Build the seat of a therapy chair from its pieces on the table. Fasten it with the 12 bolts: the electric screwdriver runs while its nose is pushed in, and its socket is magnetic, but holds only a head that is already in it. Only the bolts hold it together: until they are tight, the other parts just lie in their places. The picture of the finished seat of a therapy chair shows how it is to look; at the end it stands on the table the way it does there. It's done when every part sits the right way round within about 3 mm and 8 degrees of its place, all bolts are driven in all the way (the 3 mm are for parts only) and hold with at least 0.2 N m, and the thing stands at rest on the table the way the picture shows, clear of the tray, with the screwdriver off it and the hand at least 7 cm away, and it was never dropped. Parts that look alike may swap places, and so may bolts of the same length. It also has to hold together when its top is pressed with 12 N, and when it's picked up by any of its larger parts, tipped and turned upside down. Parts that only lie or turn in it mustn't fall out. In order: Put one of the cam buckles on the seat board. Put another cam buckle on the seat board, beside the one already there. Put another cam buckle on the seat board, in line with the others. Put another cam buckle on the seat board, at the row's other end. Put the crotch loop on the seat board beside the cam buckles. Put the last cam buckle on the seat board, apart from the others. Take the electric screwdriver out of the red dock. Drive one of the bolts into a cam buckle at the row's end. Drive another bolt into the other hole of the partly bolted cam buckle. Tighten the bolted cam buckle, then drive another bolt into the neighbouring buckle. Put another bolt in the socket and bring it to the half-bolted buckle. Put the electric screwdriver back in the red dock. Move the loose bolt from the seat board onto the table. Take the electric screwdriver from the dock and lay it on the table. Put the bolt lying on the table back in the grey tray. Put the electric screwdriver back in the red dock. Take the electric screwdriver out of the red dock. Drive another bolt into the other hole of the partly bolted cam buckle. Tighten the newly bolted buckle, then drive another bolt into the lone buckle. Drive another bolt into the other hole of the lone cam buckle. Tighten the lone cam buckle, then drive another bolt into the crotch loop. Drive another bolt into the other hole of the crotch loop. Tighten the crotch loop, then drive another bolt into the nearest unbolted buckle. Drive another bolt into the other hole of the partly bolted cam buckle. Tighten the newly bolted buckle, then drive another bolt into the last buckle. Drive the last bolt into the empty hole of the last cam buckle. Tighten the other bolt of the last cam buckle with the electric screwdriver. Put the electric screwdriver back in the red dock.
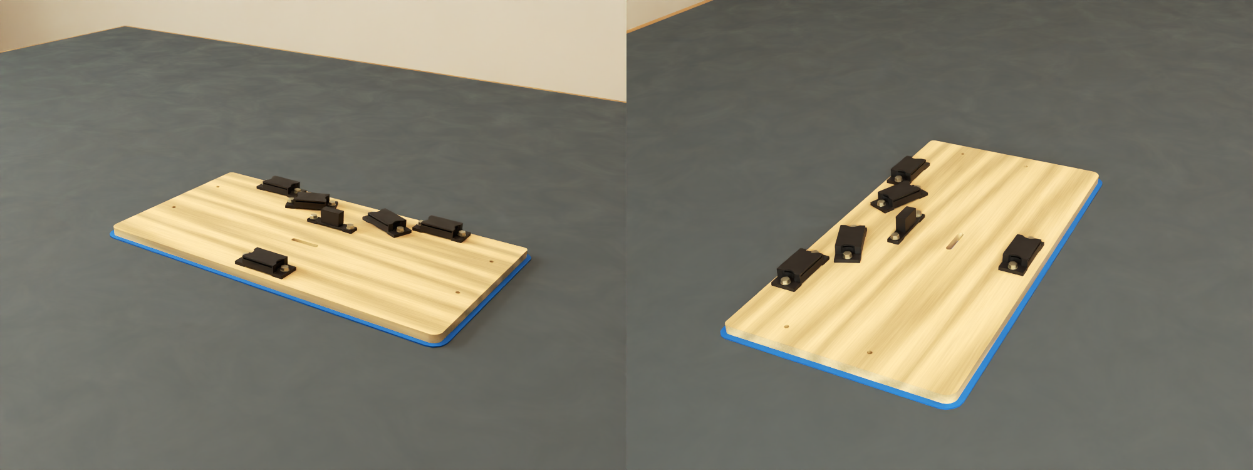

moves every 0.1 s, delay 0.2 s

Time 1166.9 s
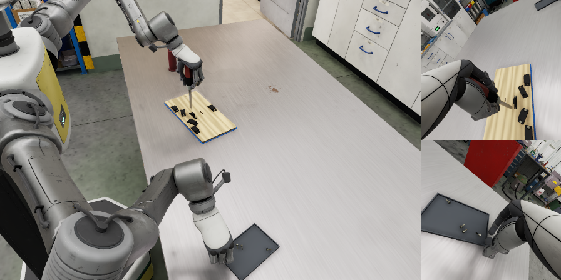C542 R507692351504600503541501409000t518539622i519563624m507547580r489544572e457604302 L480661508497600504408496538019t515469634i526434635m507434635r489453560e399579574

Lt499469488
Lt499469488
Lt499469488
Lt499469488
Lt499469488
Lt499469488
Lt499469488
Lt499469488i496516494
Lt499469488
Lt499469488
Lt499469488
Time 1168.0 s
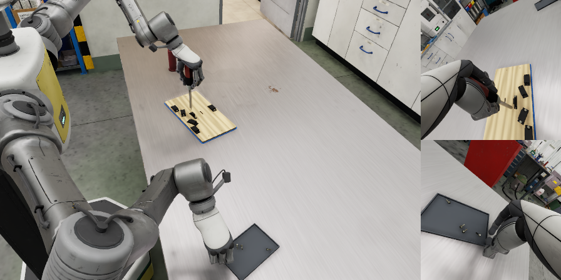C542 R507692351504600503541501409000t518539622i519563624m507547580r489544572e457604302 L480661508497600504408496538019t515469634i525434635m507434635r489453560e399579574

Lt499469488i498516494
Lt499469488
Lt499469488
Lt499469488
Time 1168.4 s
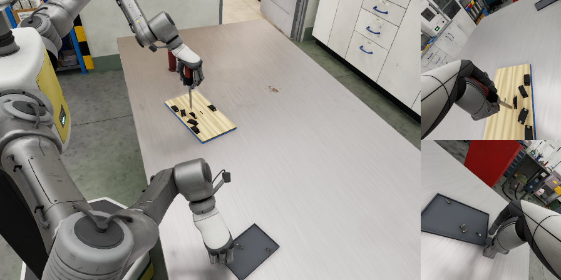C542 R507692351504600503541501409000t518539622i519563624m507547580r489544572e457604302 L480661508497600504408496538019t515469634i526434635m507434635r489453560e399579574

Lt499469488
Lt499469488
Lt499469488
Lt499469488
Lt499469488
Lt499469488
Lt499469488
Lt499469488
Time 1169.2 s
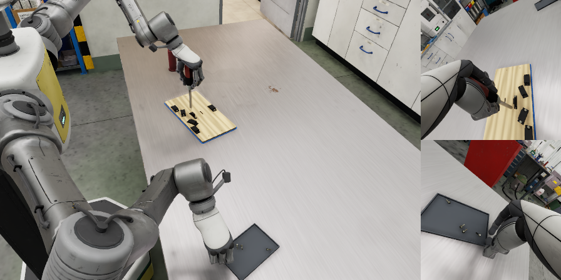C542 R507692351504600503541501409000t518539622i519563624m507547580r489544572e457604302 L480661508497600504408496538019t515469634i526434635m507434635r489453560e399579574

Lt499469488
Lt499469488
Lt499469488
Lt499469488
Lt499469488
Lt499469488
Lt499469488
Lt499469488
Lt499469488
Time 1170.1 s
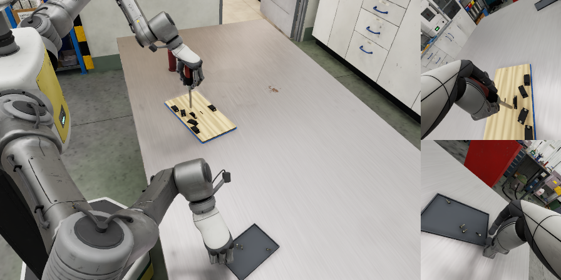C542 R507692351504600503541501409000t518539622i519563624m507547580r489544572e457604302 L480661508497600504408496538019t515469634i526434635m507434635r489453560e399579574

Lt499469488
Lt499469488
Lt499469488
Lt499469488
Lt499469488
Lt499469488
Lt499469488
Lt498469488
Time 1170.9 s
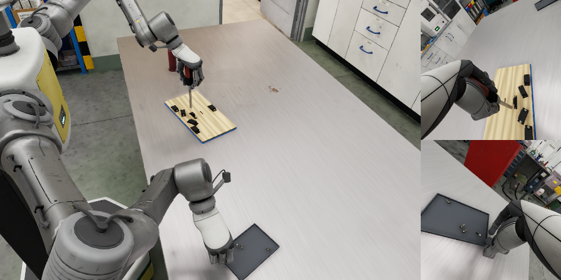C542 R507692351504600503541501409000t518539622i519563624m507547580r489544572e457604302 L480661508497600504408496538019t515469634i526434635m507434635r489453560e399579574

Lt498469488
Lt498469488
Lt498469488
Lt498469488
Lt498469488
Lt498469488
R503501502 L498501498t498469488
R509504503 L497504496t498469488
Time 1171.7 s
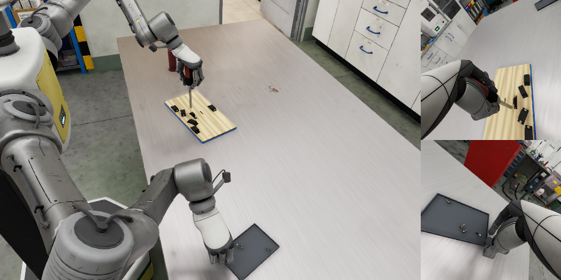C542 R507692351504600503541501409000t518539622i519563624m507547580r489544572e457604302 L480661508497600504408496538019t515469634i526434635m507434635r489453560e399579574

R511507504 L497507497t498469488
R511509504 L497508498t498469488
R507508502 L497505499t498469488
R502506501 L497502500t498469488
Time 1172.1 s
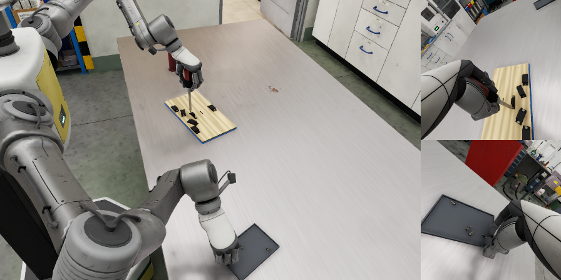C542 R512695352503600503541501409000t518539622i519563624m507547580r489544572e460607304 L480664507497600504408496538019t515469634i526434635m507434635r489453560e400582574

R499503500 L499500499t498469488m500511495
L502500498t498469488
L501500499t498469488
L497499501t498469488
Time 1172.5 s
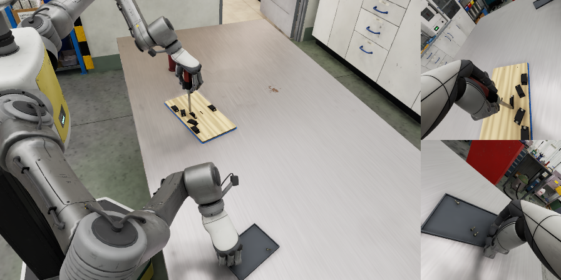C542 R513697352504600503541501409000t518539622i519563624m507547580r489544572e461608305 L480665506497600504408496538019t515469634i526434635m507434635r489453560e401582574

L497498501t498469488
Rt500499500 L501498499t498469488
L501499500t498469488
L497499502t498469488
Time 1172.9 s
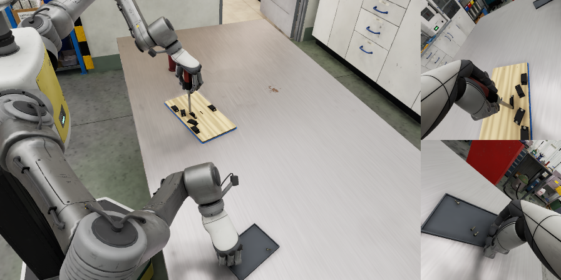C542 R513697352504600503541501409000t518539622i519563624m507547580r489544572e461608305 L480665506497600504408496538019t515469634i526434635m508434635r489453560e401582574

L498499502t498469488
L502498500t498469488
L500498499t498469488
L496499499t498469488
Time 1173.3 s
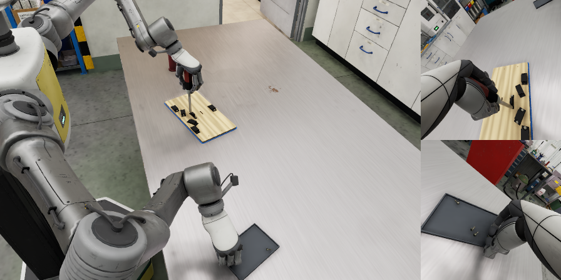C542 R513697352504600503541501409000t518539622i519562624m507547580r489544572e461608305 L480665507497600504408496538019t515469634i526434635m508434635r489453560e401582574

Lt498469488
L501498499t498469488
Rt500499501 L502498499t498469488
L499499500t498469488
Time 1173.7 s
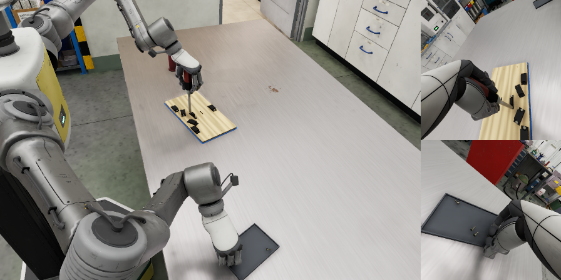C542 R513697352504600503541501409000t518539622i519562624m507547580r489544572e461608305 L480665506497600504408496538019t515469634i526434635m508434635r489453560e401583574

Lt498469488
L498499500t498469488
Lt498469488
Lt498469488
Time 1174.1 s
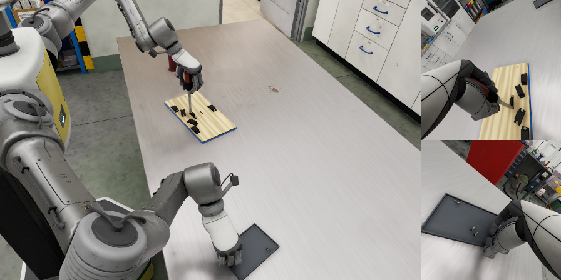C542 R513697352504600503541501409000t518539622i519563624m507547580r489544572e461608305 L480666506497600504408496538019t515469634i526434635m508434635r489453560e401583575

Lt498469488
Lt499469488
Lt499469488
Lt499469488
Lt499469488
Lt499469488
Ri500500499 Lt499469488
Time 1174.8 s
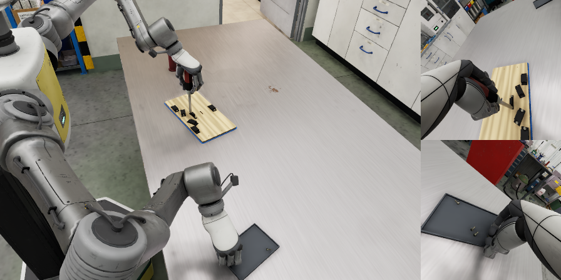C542 R513697352504600503541501409000t518539622i519563624m507547580r489544572e461608305 L480666506497600504408496538019t515469634i526434635m508434635r489453560e401583575

Lt499469488
Lt499469488
Ri500500501 Lt499469488
Ri500500501 Lt499469488
Lt499469488
Lt499469488
Lt499469488
Lt499469488
Lt499469488
Lt499469488
Lt499469488
Rt500498500 Lt499469488
Lt499469488
Lt499469488
Lt499469488
Lt499469488
Lt499469488
R499500500t500502501i500497500 L499499501t499469488
R499501500t501504500i501495500 Lt499469488
R499502500 L499500501t499469488
Rt501505500i501495500 L499501501t499469488
